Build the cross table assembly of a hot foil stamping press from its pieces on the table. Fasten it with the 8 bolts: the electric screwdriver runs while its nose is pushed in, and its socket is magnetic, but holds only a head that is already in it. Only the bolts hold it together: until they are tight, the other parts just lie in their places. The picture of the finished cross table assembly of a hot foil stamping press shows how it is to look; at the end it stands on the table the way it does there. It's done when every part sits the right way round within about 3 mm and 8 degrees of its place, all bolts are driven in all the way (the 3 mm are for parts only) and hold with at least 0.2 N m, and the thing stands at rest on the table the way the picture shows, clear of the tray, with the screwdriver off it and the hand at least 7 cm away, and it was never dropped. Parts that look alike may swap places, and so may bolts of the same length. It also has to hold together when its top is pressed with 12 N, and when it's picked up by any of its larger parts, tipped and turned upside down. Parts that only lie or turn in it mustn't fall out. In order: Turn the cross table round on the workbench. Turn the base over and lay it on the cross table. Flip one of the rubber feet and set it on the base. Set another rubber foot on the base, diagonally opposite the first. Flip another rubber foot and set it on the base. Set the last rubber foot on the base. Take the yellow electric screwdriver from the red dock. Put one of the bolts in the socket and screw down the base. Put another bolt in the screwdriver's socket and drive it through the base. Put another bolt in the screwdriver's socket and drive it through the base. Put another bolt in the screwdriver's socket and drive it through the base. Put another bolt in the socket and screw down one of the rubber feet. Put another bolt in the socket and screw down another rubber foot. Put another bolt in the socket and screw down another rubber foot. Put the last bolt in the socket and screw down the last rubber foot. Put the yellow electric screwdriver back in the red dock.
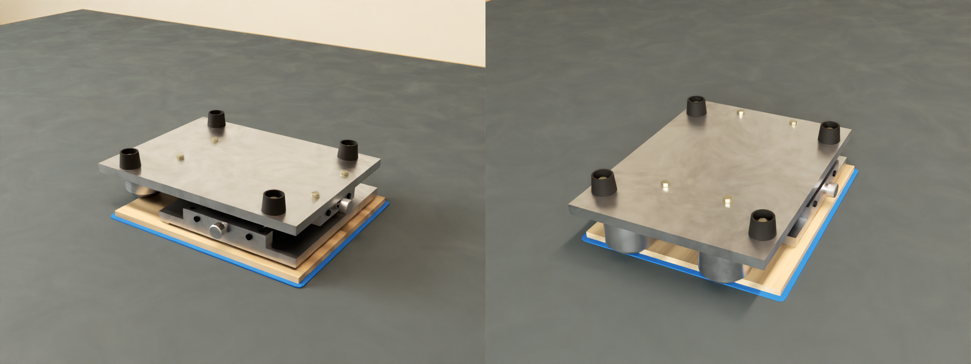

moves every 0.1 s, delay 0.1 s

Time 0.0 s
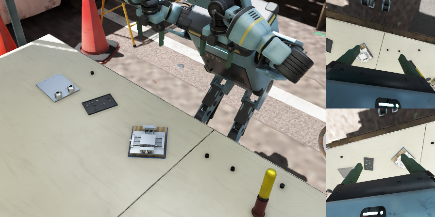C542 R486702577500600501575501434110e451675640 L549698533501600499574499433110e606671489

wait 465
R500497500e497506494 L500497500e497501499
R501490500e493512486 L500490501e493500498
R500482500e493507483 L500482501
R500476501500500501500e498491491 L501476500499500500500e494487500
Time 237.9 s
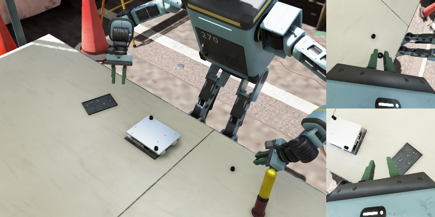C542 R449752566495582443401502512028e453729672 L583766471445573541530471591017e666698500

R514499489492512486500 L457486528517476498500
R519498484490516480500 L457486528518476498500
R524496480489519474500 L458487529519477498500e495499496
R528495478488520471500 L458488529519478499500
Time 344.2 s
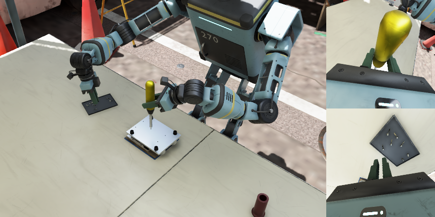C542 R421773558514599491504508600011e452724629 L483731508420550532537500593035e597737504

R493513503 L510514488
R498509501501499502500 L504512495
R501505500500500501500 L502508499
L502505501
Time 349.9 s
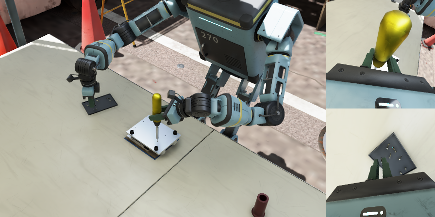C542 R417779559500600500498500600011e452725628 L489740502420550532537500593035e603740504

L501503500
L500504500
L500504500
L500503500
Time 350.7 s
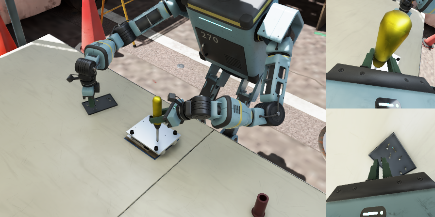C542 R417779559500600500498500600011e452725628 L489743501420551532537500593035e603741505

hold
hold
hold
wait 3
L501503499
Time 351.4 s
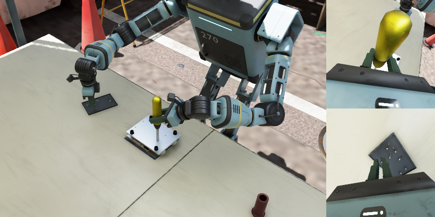C542 R417779559500600500498500600011e452725628 L489743501420551532537501593035e603741505

L501505499
L500507499
L500507500
hold
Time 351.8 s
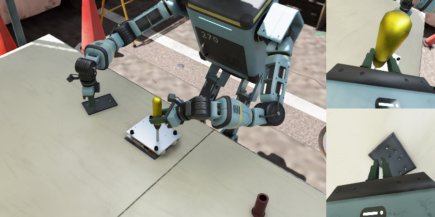C542 R417779559500600500498500600011e452725628 L489744501420551532537501593035e603741505

hold
hold
hold
hold
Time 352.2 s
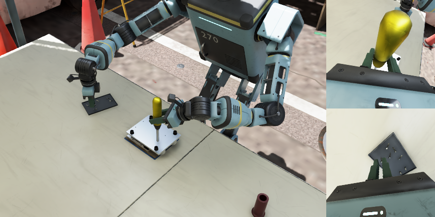C542 R417779559500600500498500600011e452725628 L489744502420551531537501593035e603741505

hold
Le502497497
L500505499
hold
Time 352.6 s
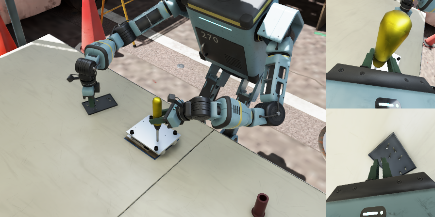C542 R417779559500600500498500600011e452725628 L489744502420551531537501593035e604741505

L500506500
hold
hold
hold
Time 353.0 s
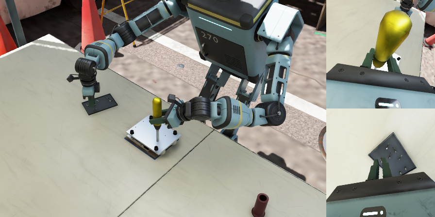C542 R417779559500600500498500600011e452725628 L489744501420551531537501593035e604741505

L500506499
hold
hold
hold
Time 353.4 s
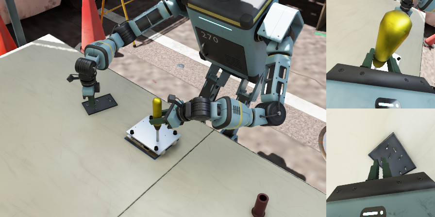C542 R417779559500600500498500600011e452725628 L489744501420551532537500593035e604741505

hold
L500506500
hold
hold
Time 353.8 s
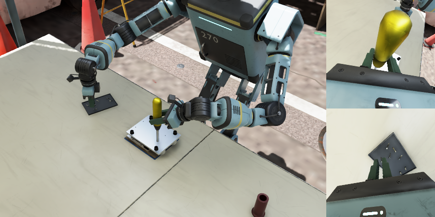C542 R417779559500600500498500600011e452725628 L489745501420551532537500593035e604741505

hold
hold
L500506499
hold
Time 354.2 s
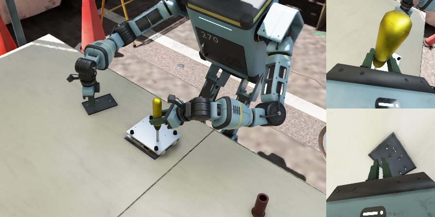C542 R417779559500600500498500600011e452725628 L489745501420551532537501593035e604741505

hold
L500506500
hold
hold
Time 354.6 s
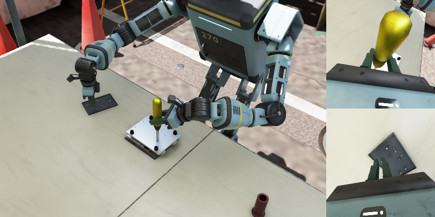C542 R417779559500600500498500600011e452725628 L489745501420551532537500593035e604741505

hold
hold
hold
hold
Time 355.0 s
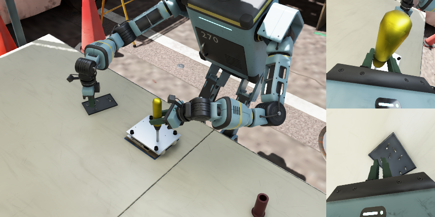C542 R417779559500600500498500600011e452725628 L489745501420551532537501593035e604741505

L500506500
hold
hold
hold
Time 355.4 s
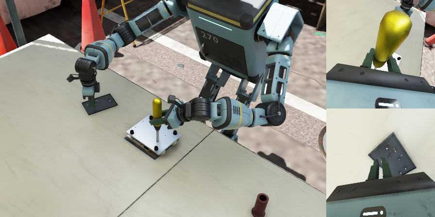C542 R417779559500600500498500600011e452725628 L489745501420551531537501593035e604741505

L500506499
hold
hold
hold
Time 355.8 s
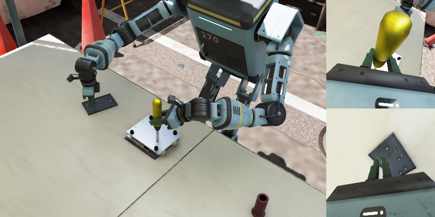C542 R417779559500600500498500600011e452725628 L489745501420551532537500593035e604741505

L500506500
hold
hold
hold
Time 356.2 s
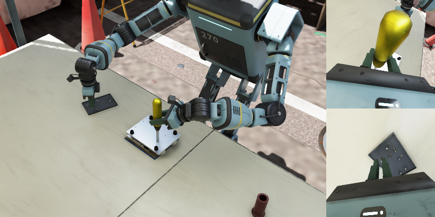C542 R417779559500600500498500600011e452725628 L489745501420551531536500593035e604741505

hold
hold
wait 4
R500501500500500500503
R500503500500502500500
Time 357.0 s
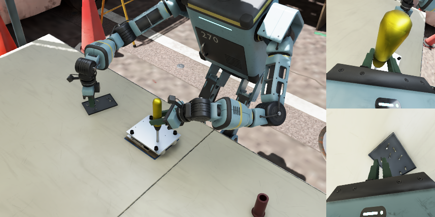C542 R417779559500600500498500600011e452725628 L489745501420551532537501593035e604741505

R499506501500504500495
R499510501500504500500
R499514500500504500500
R500513500
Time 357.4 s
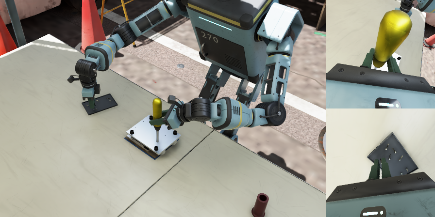C542 R417782560500600500502500600007e453726628 L489745501420551531537501593035e604741505

R500510500
R500506501
R500504500
R500502499
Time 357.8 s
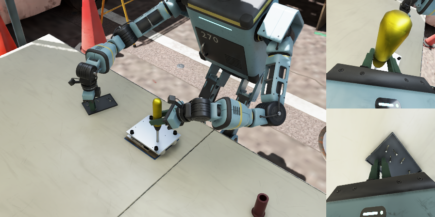C542 R417786560500600500504500600007e454727628 L489745501420551532537501593035e604741505

hold
R500501499500500500492
hold
hold
hold
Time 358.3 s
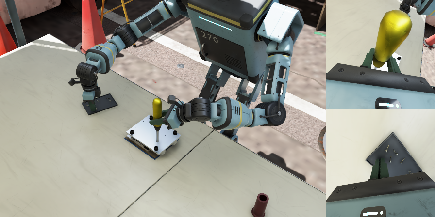C542 R417786560500600500504500600002e454727628 L489745501420551532537501593035e604741505

hold
hold
hold
hold
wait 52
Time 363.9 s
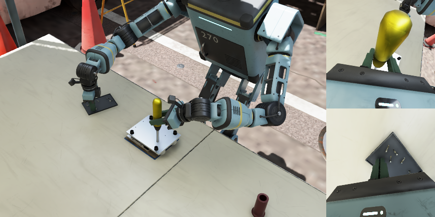C542 R417786560500600500504501600002e454727628 L489745501420551532537501593035e604741505

hold
hold
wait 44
R500498500 L500504499
R500495500500500499500 L500502499500500500500
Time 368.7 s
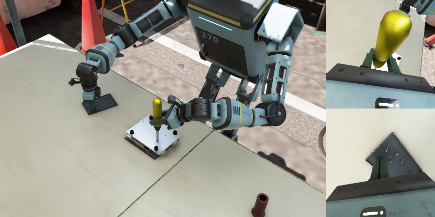C542 R417786560500600500504500600002e454727628 L489745501420551532537501593035e604741505

R502488498499501498500 L500496499
R506483496497502496500 L498489500
R515481493494504489500 L494481506
R525482491490507481500 L490471513
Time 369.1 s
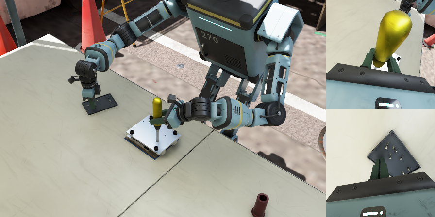C542 R418781559503600498505502600002e453726629 L489744501420551532537500593035e604740504

R536483487486511473500 L485473523
R543483483483513466500 L480475531
R547483481483513461500 L476478539
R548483481484513459500 L475481542500500501500
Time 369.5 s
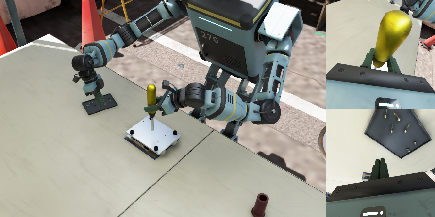C542 R432773553537590476524516596002e454730631 L482733510420551532537501593035e596737504

R549481483485511457500e521531500 L474482544
R547480485486509457500 L473482542
R540481488488507461500 L473482540
R532482489490505466500 L474480539
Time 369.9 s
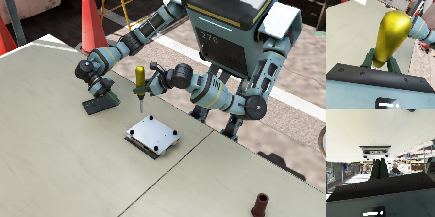C542 R455764546577540450550510586002e464744632 L469724530420550532537501593035e579733509

R522487492493503475500 L478484534
R514492494496501484500 L483490526
R507496497498500492500 L488498517
L493504509
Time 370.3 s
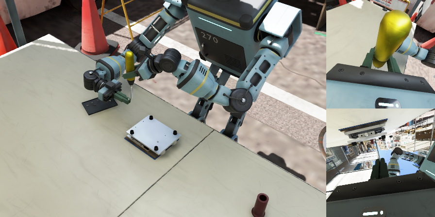C542 R463759543583510445555501583002e469749630 L460719543420550532537501593035e571730513

L497506504
L500505501
hold
R500499500 L500501499
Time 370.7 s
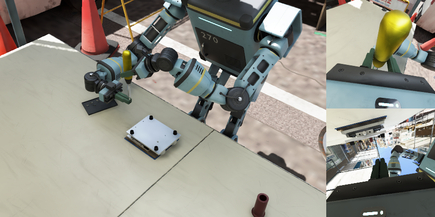C542 R464759543583508445555500583002e470749630 L458721545420550532537501593035e569731515

hold
R500500500
L501499500
hold
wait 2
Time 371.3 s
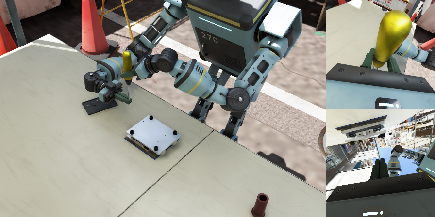C542 R463759543583508445555500583001e470749630 L458721545420550532537501593035e569731515

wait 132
L500499500
L499500500
L499501501501500500500
L499502501
L500502501
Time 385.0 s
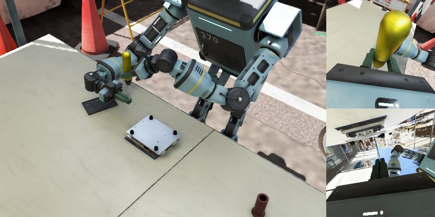C542 R463759543583508445555500583002e470749630 L458722545420550532537500593035e569731515

L501502501
L501503500
L501504500499500499500
L501505499
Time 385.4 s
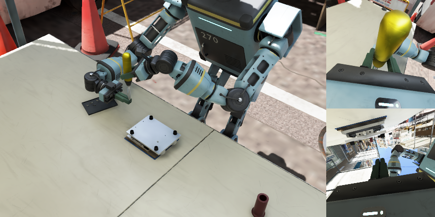C542 R464759543583508445555500583002e470749630 L458723545420550532537500593035e570732516

L501506499
L501507499
L500507500
hold
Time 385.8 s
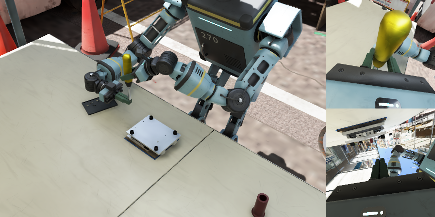C542 R464760543583509445555500583001e470749630 L458725545420550532537500593035e570733516

L499505500
L500502500
L500500500500500500500
L500498500
